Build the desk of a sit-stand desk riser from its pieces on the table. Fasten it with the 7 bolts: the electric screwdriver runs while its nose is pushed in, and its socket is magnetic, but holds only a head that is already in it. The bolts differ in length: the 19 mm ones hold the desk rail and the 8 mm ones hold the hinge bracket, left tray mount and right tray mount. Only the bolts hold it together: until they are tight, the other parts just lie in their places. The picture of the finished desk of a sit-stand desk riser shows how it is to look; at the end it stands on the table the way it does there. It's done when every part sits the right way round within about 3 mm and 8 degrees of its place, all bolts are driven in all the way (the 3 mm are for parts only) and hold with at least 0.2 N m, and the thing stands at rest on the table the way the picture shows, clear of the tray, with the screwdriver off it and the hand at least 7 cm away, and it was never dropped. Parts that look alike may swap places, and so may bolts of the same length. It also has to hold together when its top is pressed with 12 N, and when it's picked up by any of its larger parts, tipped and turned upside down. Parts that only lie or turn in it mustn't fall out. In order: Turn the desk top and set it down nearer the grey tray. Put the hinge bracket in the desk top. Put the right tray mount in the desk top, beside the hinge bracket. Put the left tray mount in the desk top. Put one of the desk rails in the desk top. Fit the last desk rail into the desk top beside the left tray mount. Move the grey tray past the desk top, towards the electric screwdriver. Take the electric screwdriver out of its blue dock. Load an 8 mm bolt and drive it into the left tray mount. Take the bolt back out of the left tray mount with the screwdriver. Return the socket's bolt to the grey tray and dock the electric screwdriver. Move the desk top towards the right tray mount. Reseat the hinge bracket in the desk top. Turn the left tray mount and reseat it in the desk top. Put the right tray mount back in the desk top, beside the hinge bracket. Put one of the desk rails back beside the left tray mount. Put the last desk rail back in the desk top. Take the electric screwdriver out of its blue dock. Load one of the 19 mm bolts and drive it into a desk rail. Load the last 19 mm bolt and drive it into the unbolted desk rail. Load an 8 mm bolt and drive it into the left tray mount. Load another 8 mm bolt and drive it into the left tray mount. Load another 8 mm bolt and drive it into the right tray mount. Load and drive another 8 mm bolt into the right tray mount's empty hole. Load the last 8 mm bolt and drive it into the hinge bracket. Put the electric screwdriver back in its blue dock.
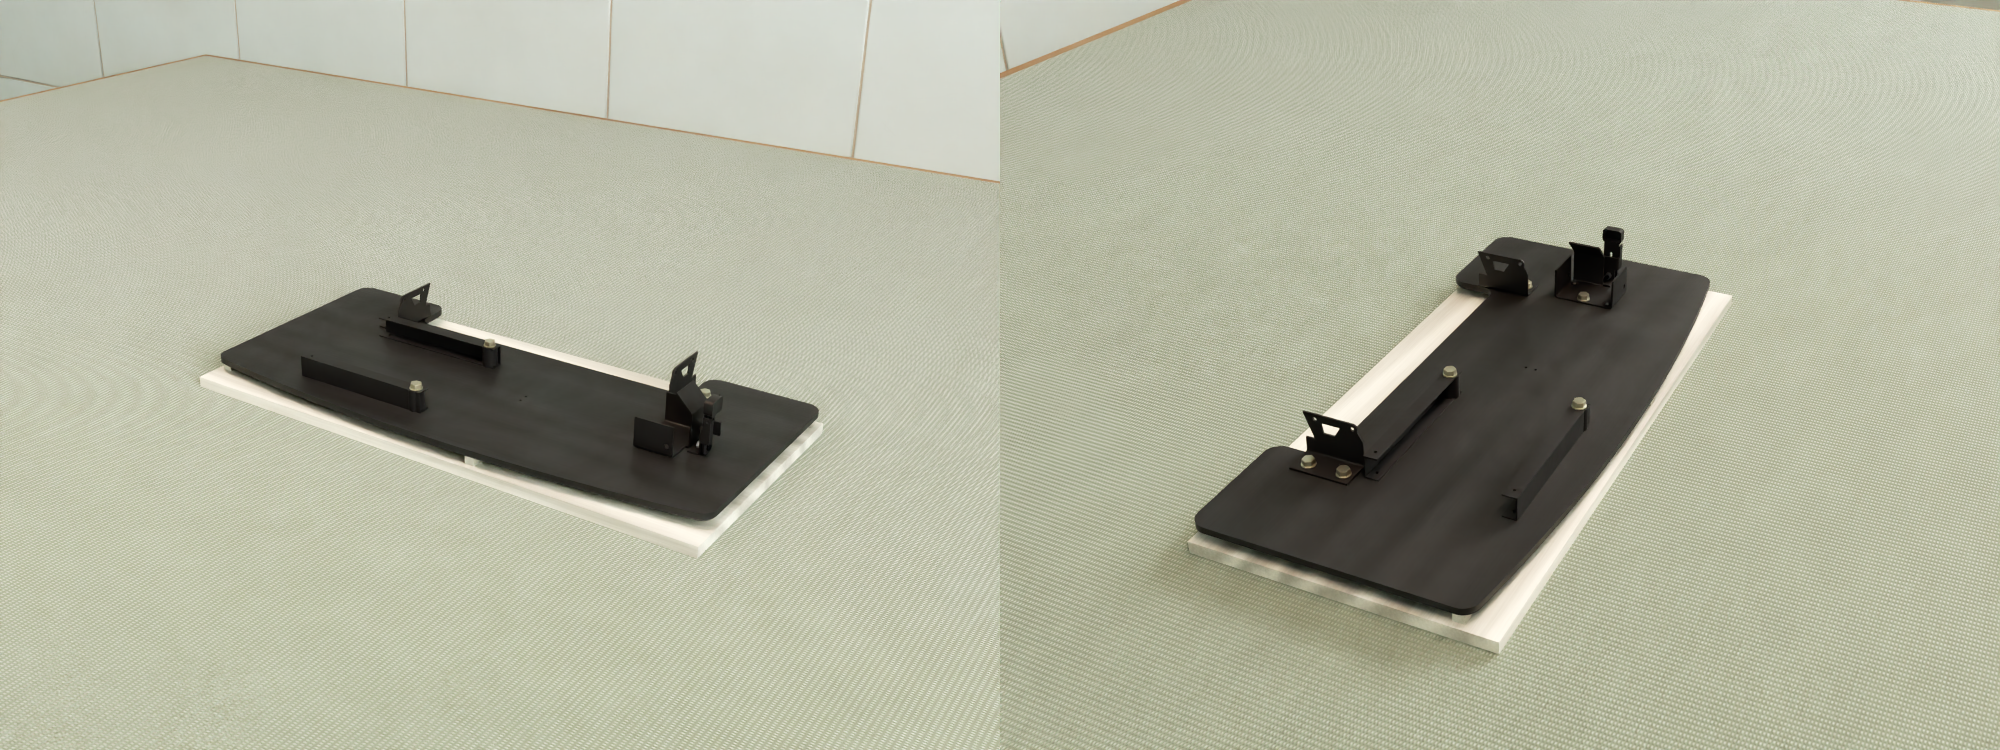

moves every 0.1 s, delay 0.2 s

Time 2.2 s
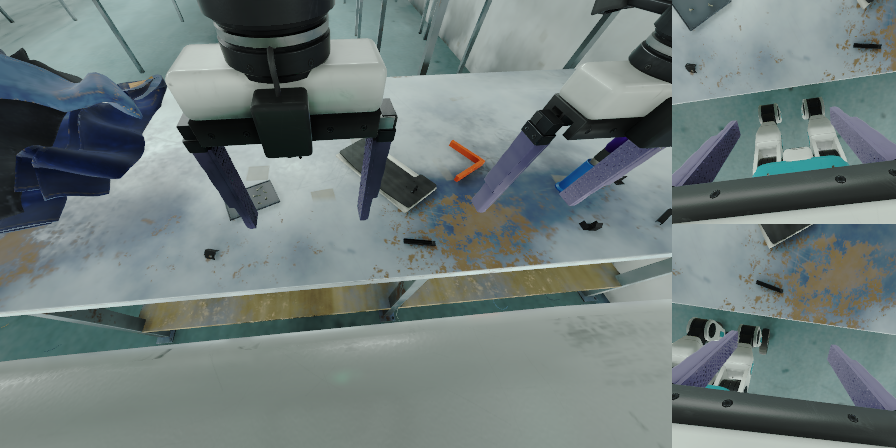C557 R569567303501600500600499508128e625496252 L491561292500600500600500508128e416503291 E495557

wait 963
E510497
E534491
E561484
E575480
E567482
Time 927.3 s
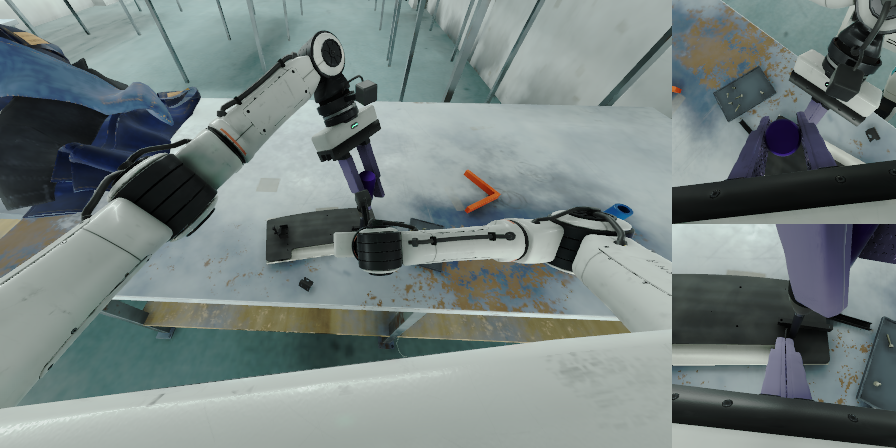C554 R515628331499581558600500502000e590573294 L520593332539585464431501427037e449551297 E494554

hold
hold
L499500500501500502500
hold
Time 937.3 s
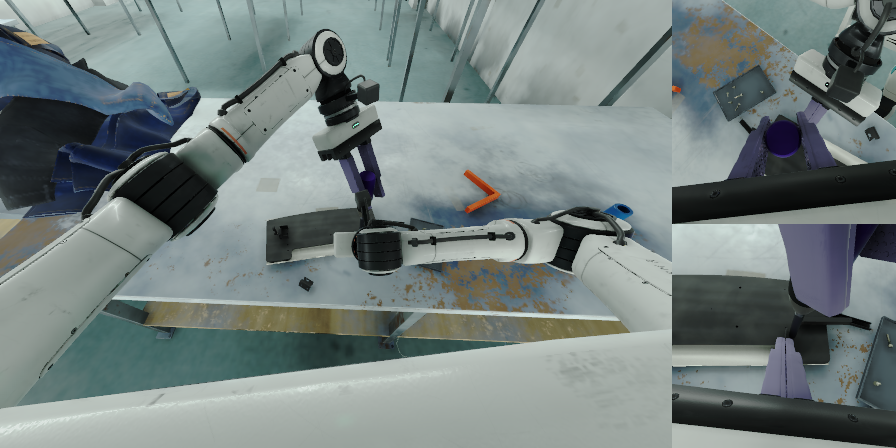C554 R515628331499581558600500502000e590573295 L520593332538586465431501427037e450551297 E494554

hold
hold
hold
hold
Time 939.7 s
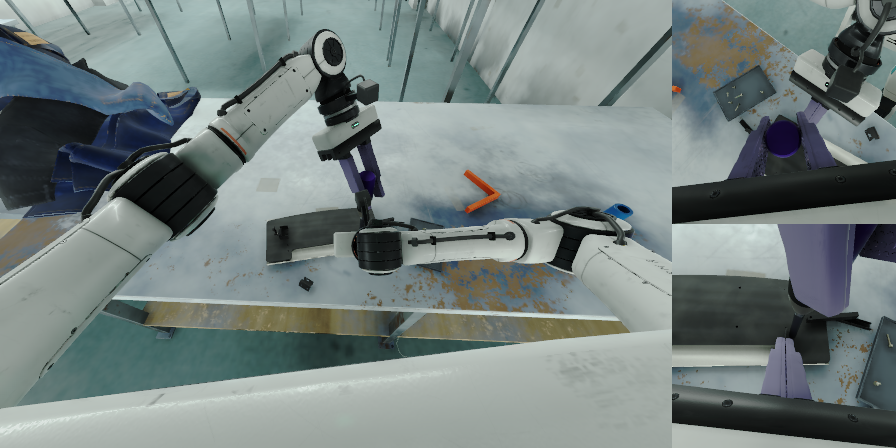C554 R515628331499582558600500502000e590573295 L520593332538586465431501427036e449551298 E494554

hold
hold
hold
hold
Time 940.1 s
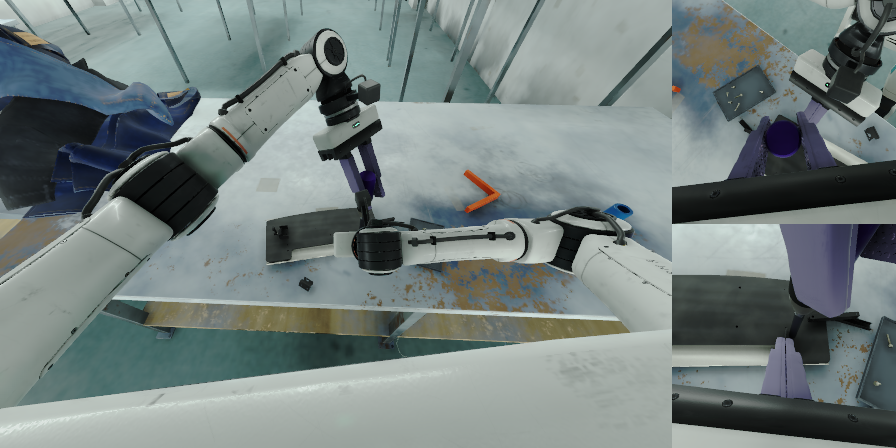C554 R515628331499582558600500502000e590573295 L519593332538586465431501427036e450551298 E494554

hold
hold
hold
hold
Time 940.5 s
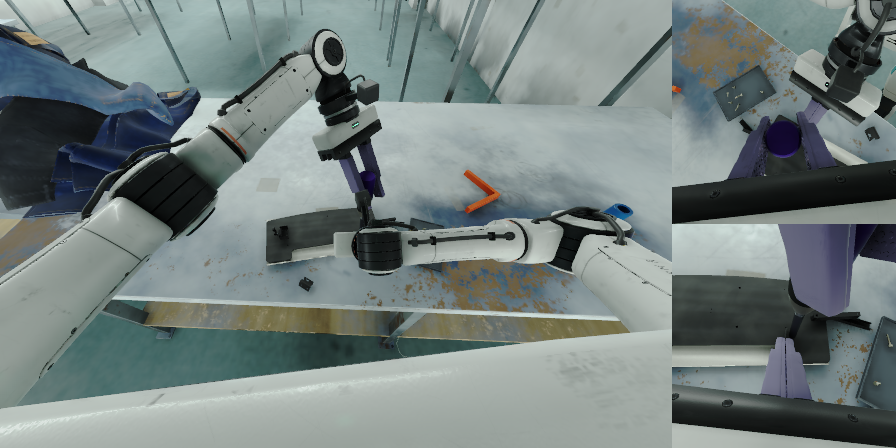C554 R515628331499581558600500502000e590573295 L520593332538586465431501427037e450551297 E494554

hold
hold
hold
hold
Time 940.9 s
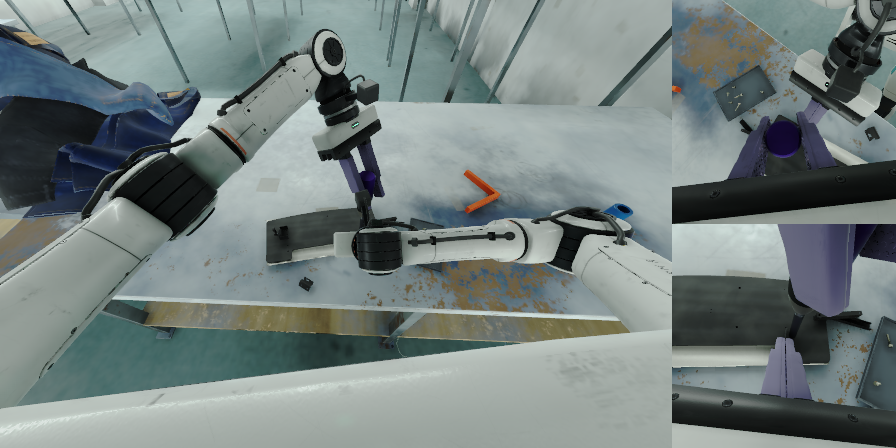C554 R515628331499581558600500502000e590573295 L520593332538586465431501427037e449551298 E494554

hold
hold
L500501501500500502500
R500501500 L502500501500500504500
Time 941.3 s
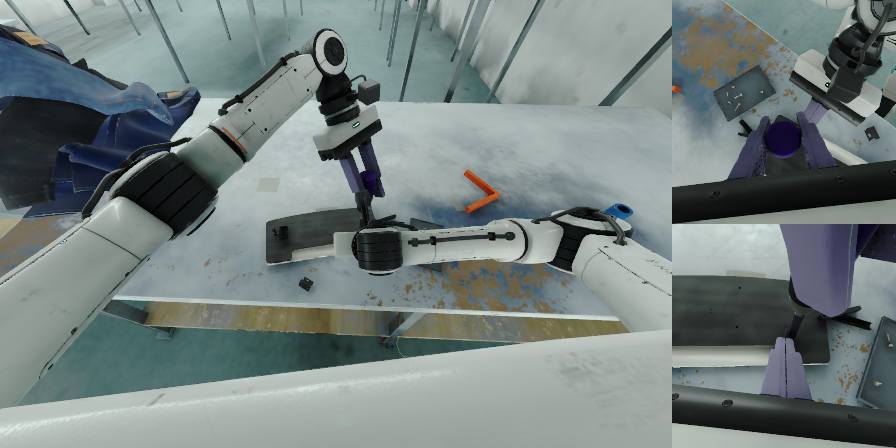C554 R515628331499581558600500502000e590573295 L520593332538586465431501427037e450551298 E494554

L504500501499500505500
R500502500 L505500502499500505500
R500503500 L504499502499500505500
R500504500 L504499502499500505500
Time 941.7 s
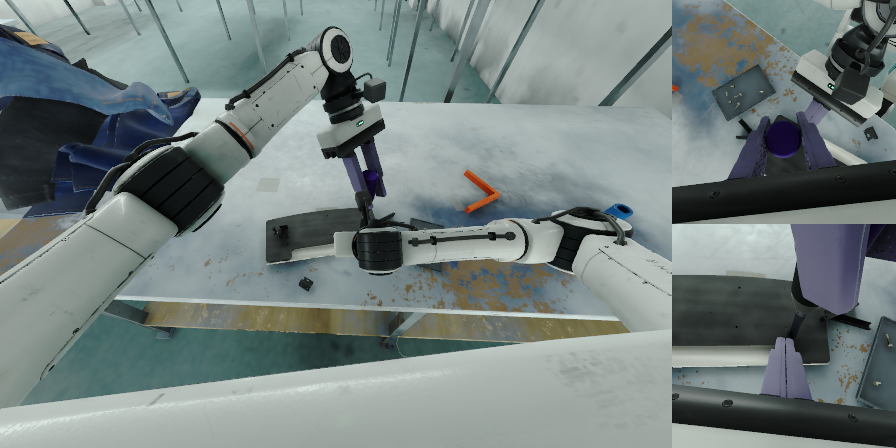C554 R515628331499581558600500501000e590573295 L521592332535586464431498427037e453549297 E494554

R500505500 L504499502499500505500
hold
hold
hold
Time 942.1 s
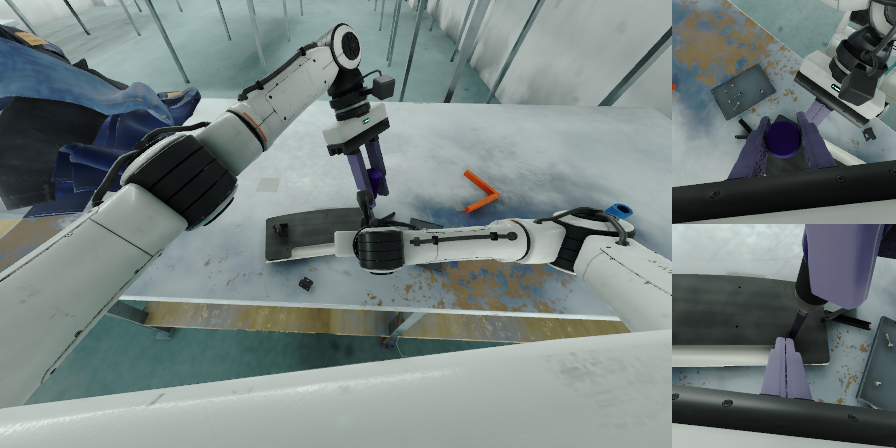C554 R515627331499581558600501501000e591573295 L522592333533587463432495427037e458545297 E494554

hold
hold
L501500500
hold
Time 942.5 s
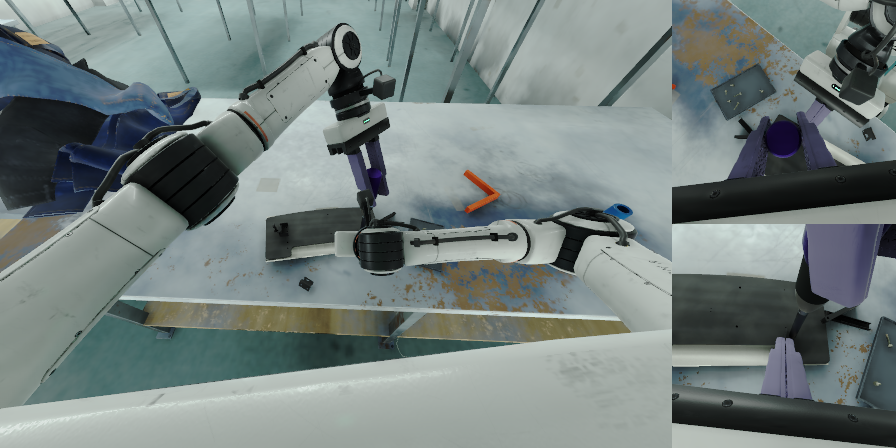C554 R515627331499581559600501501000e591573294 L522592333533587463432495427037e459545297 E494554

hold
L500500500500500503500
hold
hold
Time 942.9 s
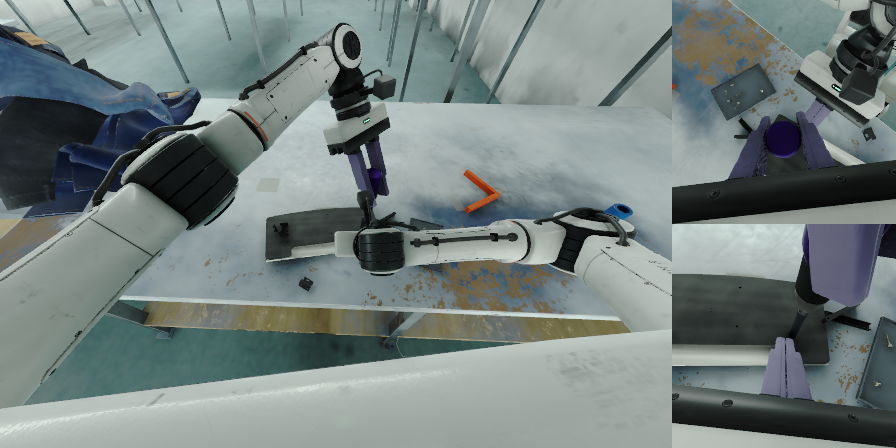C554 R515627331499581559600501501000e591573294 L522592333532587463432495427037e459545297 E494554

hold
L500499500
L500499500500500503490
L500498500500501503490
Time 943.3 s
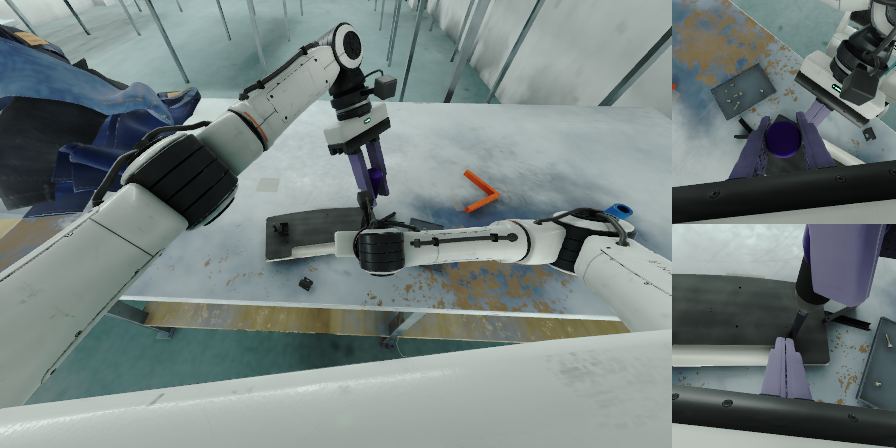C554 R515627331499581559600501501000e591573294 L522592333532587463432495427037e458545297 E494554

L500497500500501503490e506489500
L500496500500500503490
L500495500
L501495500
